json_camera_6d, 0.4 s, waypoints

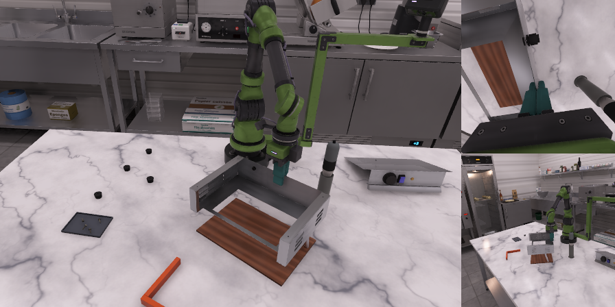R 135 69 882, -2 85 53, 63 -40 67, 5. Camera 666, 2 -85 -53
{"arm": {"position": [0.135, 0.069, 0.882], "rotation": [-0.777, -0.347, 0.525, 0.629, -0.402, 0.665], "gripper": 0.005}}

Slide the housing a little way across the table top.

{"arm": {"position": [0.135, 0.068, 0.883], "rotation": [-0.771, -0.352, 0.530, 0.636, -0.400, 0.660], "gripper": 0.026}}
